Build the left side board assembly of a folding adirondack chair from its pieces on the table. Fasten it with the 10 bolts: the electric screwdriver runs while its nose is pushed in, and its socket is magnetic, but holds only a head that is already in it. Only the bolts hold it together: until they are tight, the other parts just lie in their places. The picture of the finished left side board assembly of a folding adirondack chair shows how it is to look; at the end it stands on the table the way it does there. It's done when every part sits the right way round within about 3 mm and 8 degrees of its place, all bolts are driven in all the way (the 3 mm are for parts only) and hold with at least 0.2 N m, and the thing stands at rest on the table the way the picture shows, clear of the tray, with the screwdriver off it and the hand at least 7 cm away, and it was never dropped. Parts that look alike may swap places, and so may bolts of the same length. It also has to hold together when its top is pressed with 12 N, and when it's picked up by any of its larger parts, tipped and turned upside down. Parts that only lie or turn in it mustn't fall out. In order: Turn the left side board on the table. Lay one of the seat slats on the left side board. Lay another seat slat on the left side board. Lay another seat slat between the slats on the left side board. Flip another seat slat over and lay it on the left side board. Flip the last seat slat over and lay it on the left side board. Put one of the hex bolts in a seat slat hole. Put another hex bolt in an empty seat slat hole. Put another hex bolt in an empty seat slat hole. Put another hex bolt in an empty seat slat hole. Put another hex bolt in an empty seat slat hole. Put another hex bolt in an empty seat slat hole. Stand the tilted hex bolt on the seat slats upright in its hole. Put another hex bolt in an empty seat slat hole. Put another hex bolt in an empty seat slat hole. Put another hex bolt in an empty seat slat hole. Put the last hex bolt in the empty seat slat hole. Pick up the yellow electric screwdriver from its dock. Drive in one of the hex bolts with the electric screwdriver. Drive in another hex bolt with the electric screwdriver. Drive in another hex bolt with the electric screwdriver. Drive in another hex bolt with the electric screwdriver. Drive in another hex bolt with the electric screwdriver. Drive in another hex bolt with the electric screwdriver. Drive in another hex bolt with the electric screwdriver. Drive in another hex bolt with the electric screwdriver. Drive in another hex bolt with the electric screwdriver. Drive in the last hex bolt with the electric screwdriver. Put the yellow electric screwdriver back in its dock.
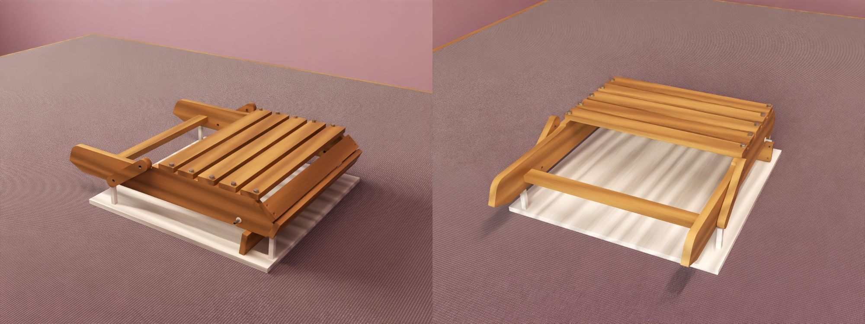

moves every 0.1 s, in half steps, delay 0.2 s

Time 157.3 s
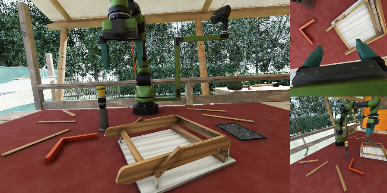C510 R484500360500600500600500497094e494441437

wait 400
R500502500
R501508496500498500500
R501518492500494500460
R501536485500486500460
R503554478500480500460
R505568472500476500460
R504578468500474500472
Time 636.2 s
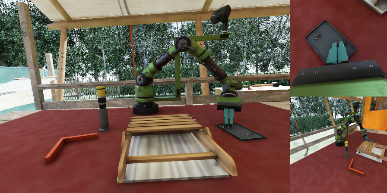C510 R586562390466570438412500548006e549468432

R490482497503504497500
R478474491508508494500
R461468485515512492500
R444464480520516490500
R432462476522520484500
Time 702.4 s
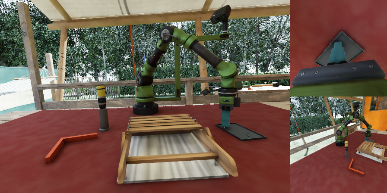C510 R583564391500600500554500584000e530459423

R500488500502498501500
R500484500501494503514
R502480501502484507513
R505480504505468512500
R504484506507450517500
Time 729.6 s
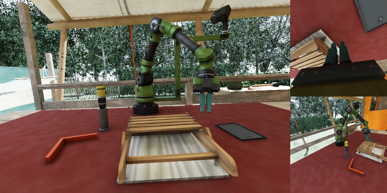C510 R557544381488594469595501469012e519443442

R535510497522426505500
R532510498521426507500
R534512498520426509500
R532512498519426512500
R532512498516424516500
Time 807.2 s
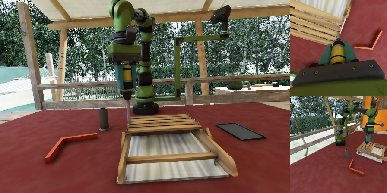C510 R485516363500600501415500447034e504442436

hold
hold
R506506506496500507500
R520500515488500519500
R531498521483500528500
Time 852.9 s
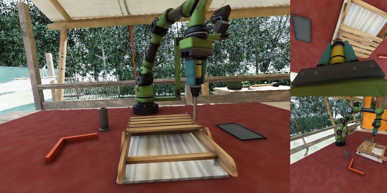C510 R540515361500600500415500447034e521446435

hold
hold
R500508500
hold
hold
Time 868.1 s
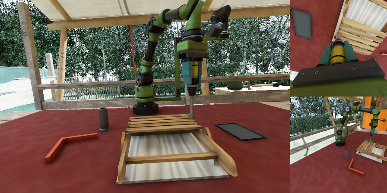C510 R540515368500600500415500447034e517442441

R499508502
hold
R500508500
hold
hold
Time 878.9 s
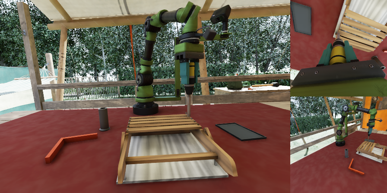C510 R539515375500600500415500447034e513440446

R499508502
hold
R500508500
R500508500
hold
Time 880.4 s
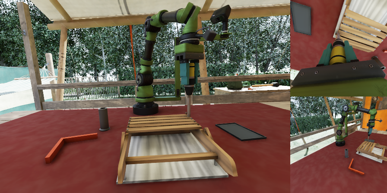C510 R539515375500600500415500447034e513440446

R528498517483500526500
R533504521479500531500
R533508521479500531500
R532512519481500532500
R527510515483500526500
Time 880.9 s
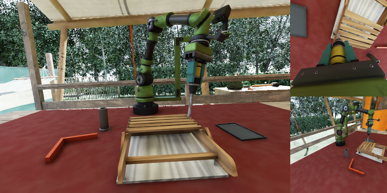C510 R546515378480597487418477448034e516439449

R516500509489500513500
R503490503497500501500
R494482500504500493500
R487478502508500488500
R473478504514500477500
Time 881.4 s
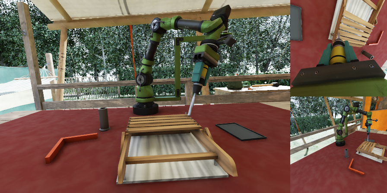C510 R550516381466592478422460452034e522440451

R465482505518500470500
R460486506521500467500
R464492507520500471500
R471498505516500478500
R482500505509500486500
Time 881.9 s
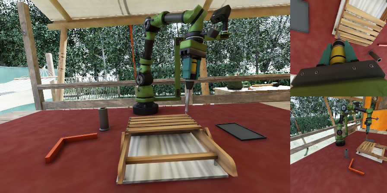C510 R542511383491599494416489447034e512437453

R491498501504500493500
hold
hold
hold
hold
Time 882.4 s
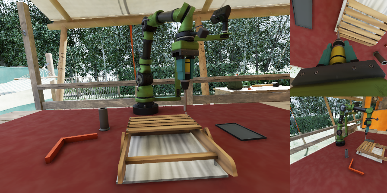C510 R538511383500600500415500447034e508437453

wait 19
R502500494
R505504491
R505506491
R501506496
R500504500
R500502500
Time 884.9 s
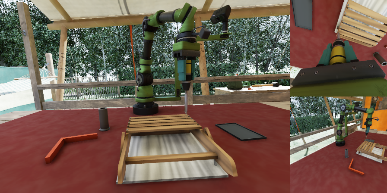C510 R539512382500600500415500447034e510437452

R500504500
R500506500
R500506500
R500506500
R500506500
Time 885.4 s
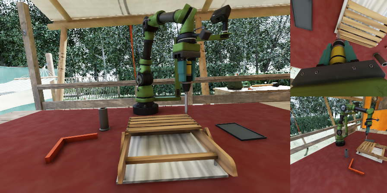C510 R539513382500600500415500447034e510437452

R500508500
hold
hold
R500508500
hold
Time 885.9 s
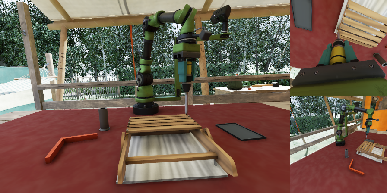C510 R539513382500600500415500447034e510437452

hold
hold
R499506502
hold
R500506500
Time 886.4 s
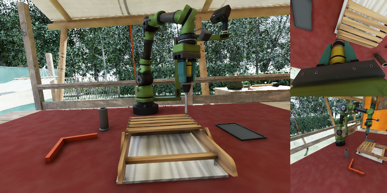C510 R539514382500600500415500447034e510437451

hold
R500508500
hold
hold
hold
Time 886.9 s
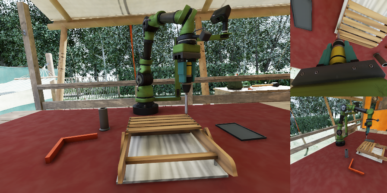C510 R539514382500600500415500447034e510437451

hold
hold
R500508500
hold
hold
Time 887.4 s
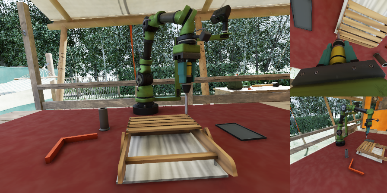C510 R539514382500600500415500447034e510437451

hold
R500508500
hold
hold
hold
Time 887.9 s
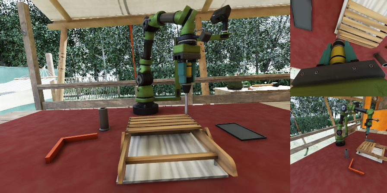C510 R539515382500600500415500447034e510437451

R499508502
hold
hold
R500508500
hold
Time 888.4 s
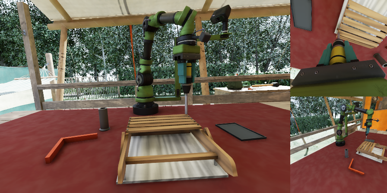C510 R539515382500600500415500447034e510437451

hold
hold
R500508500
hold
R500508500
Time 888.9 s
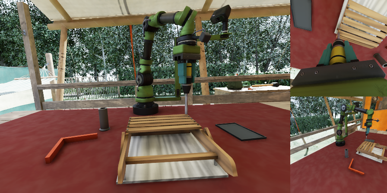C510 R539515382500600500415500447034e510437451

hold
hold
hold
R500508500
hold
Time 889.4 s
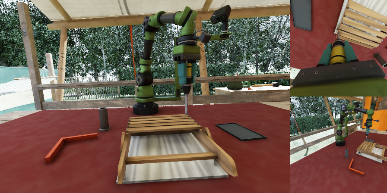C510 R539515382500600500415500447034e510437451

R499508502
hold
hold
hold
hold
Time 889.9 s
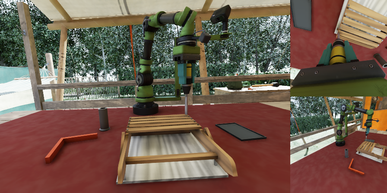C510 R539515382500600500416500446034e510437451

hold
hold
hold
hold
hold
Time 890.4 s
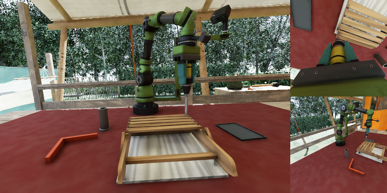C510 R539515382500600500415500447034e510437451

hold
hold
hold
hold
hold
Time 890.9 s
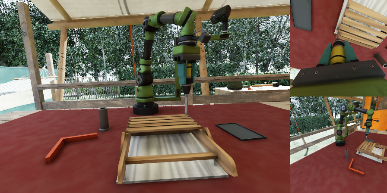C510 R539515382500600500415500447034e510437451

hold
hold
hold
hold
hold
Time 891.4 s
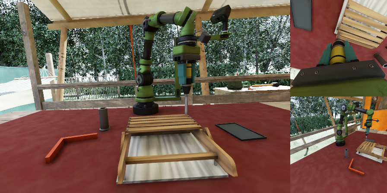C510 R539515382500600500415500447034e510437451

hold
hold
hold
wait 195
R498508499501500498500
R486504491508500488500
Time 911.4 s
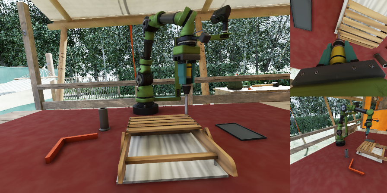C510 R539515382500600500415500447034e510437451

R474500483516500476500
R467502479520500471500
R467508479518500470500
R466512481518502470500
R469512479517502472500
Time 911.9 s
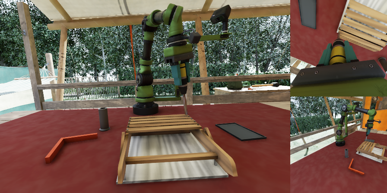C510 R533515378518598512417522448034e509439446

R481504488512500481500
R493492496
R499476502497500503500
R499466504496500507500
R493462515491500516500
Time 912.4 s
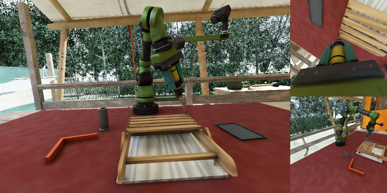C510 R528516375535591521423541452034e507442437

R486464525484500524500
R479474533479500531500
R475484538478500535500
R479492533481500532500
R484498522486500523500
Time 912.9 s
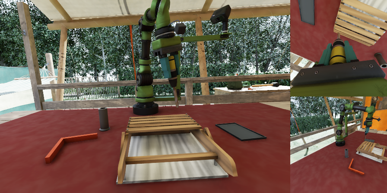C510 R525508381515599508416517448033e505437450

R483498513492502510500
R478498510499506504500
R457496509500512500500
R435494513500516500500
R417492517500520500500
